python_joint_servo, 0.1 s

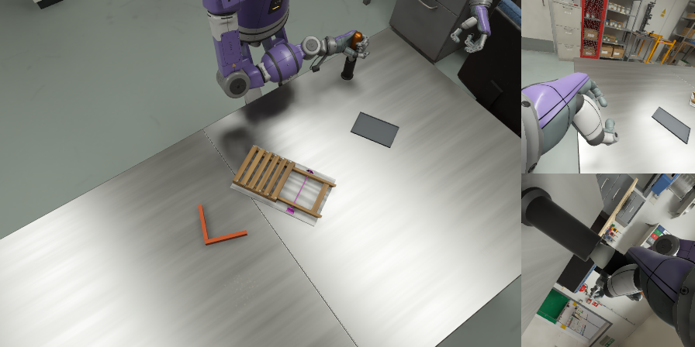R joints 39 14 -83 110 -41 -21 -32, 296 232 147, 87 50 -4, -50 86 -6, 0, tips 36 61 105, 19 36 73, 5 35 72, -9 31 66. L joints 35 57 9 62 104 -76 -18, 468 462 174, 0 -71 -71, -100 0 0, 15, tips 17 -26 107, 17 -68 107, 6 -44 74, -10 -40 66. Torso joints 458. Base. Camera 899 -590 1100, -39 22 -89, 55 84 -3
right.servo_j([0.685, 0.252, -1.448, 1.912, -0.717, -0.364, -0.566])
right.gripper.move(0.000)
right.move_thumb(0.036, 0.061, 0.105)
right.move_index(0.019, 0.036, 0.073)
right.move_middle(0.005, 0.035, 0.072)
right.move_ring(-0.009, 0.031, 0.066)
left.servo_j([0.606, 0.991, 0.156, 1.088, 1.823, -1.327, -0.308])
left.gripper.move(0.015)
left.move_thumb(0.017, -0.026, 0.107)
left.move_index(0.017, -0.068, 0.107)
left.move_middle(0.006, -0.044, 0.074)
left.move_ring(-0.010, -0.040, 0.066)
torso.move(0.458)
base.move(0.000, 0.000, 0.000)

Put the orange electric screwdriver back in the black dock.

right.servo_j([0.683, 0.250, -1.447, 1.913, -0.715, -0.370, -0.566])
right.gripper.move(0.028)
right.move_thumb(0.023, 0.006, 0.127)
right.move_index(0.021, 0.079, 0.127)
right.move_middle(0.004, 0.067, 0.119)
right.move_ring(-0.011, 0.054, 0.112)
left.servo_j([0.607, 0.991, 0.155, 1.086, 1.822, -1.327, -0.309])
left.gripper.move(0.016)
left.move_thumb(0.017, -0.025, 0.107)
left.move_middle(0.007, -0.043, 0.074)
left.move_ring(-0.010, -0.040, 0.065)
